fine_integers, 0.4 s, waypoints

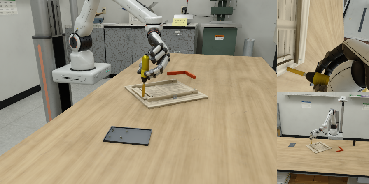R 597 -386 898, -42 -68 -60, 90 -40 -17, 24, tips 22 41 177, 34 89 178, 8 83 178, -14 61 79, -31 60 72. Base. Camera 857 -1341 1167, -28 90 -34, 96 29 -1
59698,-38589,89786,20678,14676,-11617,2385,2161,4107,17710,3409,8904,17812,832,8341,17795,-1441,6140,7929,-3137,5969,7230,0,0,0

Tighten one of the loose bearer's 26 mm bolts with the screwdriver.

62172,-39780,88908,20617,16546,-13690,943,2455,5742,17316,3212,8099,17606,864,7896,17604,-1465,6108,7947,-3070,5981,7251,-7,10,0
